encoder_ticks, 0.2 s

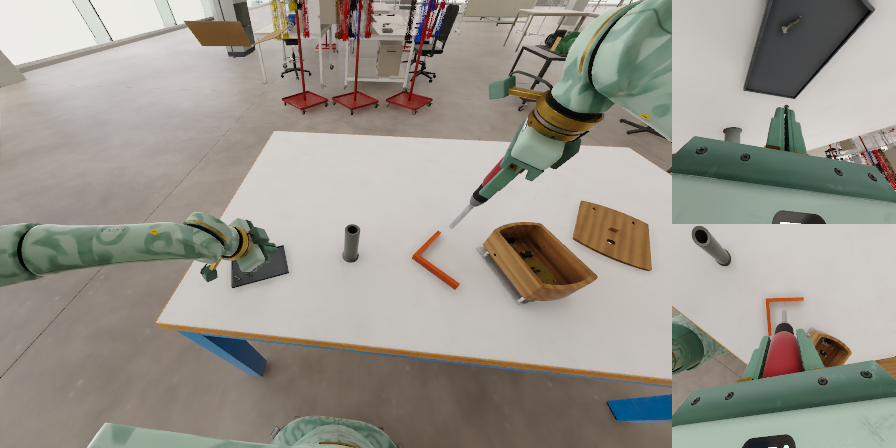R joints 95 49 -63 105 130 -128 39, 529 -244 1048, 22 8 -97, 85 -51 15, 35. L joints 81 60 -97 123 56 -60 40, 500 207 827, 52 -24 -82, 74 60 30, 2. Torso joints 267. Base. Head 6 48. Camera 175 7 1300, 67 6 -74, 10 -100 0
3127,2608,1336,3246,3529,589,2492,35,2973,2732,939,3445,2680,1364,2501,2,267,0,0,2048,2111,2591

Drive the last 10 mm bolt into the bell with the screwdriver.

3176,2534,1285,3228,3559,583,2564,24,2965,2730,916,3472,2550,1388,2391,5,267,0,0,2048,2111,2591
